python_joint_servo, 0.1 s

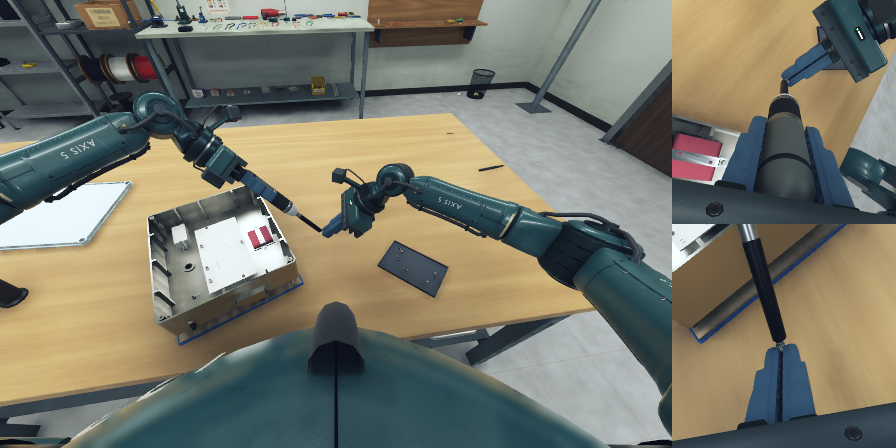R joints 61 27 -74 85 -89 57 -44, 492 19 71, 0 66 -76, 100 0 0, 2. L joints 75 52 -73 95 -68 69 -12, 490 144 194, 1 -65 -76, -76 -50 41, 29. Torso joints 358. Base. Head 0 48. Camera 108 0 524, 67 0 -74, 0 -100 0
right.servo_j([1.070, 0.465, -1.299, 1.477, -1.546, 0.996, -0.761])
right.gripper.move(0.002)
left.servo_j([1.313, 0.905, -1.277, 1.656, -1.182, 1.211, -0.218])
left.gripper.move(0.029)
torso.move(0.358)
base.move(0.000, 0.000, 0.000)
head.move(0.000, 0.839)

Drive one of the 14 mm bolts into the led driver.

right.servo_j([1.068, 0.466, -1.298, 1.477, -1.545, 0.993, -0.763])
right.gripper.move(0.000)
left.servo_j([1.314, 0.905, -1.277, 1.658, -1.182, 1.211, -0.217])
left.gripper.move(0.016)
